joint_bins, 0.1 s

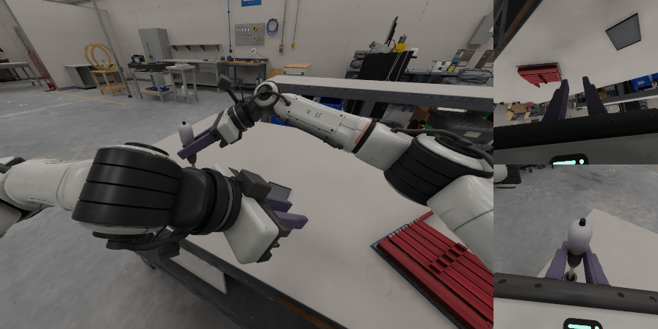R joints 92 7 -80 61 -55 55 -45, 549 186 225, -1 85 -53, 100 0 -1, 29. L joints 85 29 -69 138 -119 72 -128, 361 -75 202, 42 -67 -62, 85 53 -1, 30. Torso joints 229. Base. Camera 158 3 455, 82 3 -57, 4 -100 0

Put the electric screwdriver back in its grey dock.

123 128 127 129 126 125 125 39 128 128 128 128 128 128 128 59 128 128 128 128
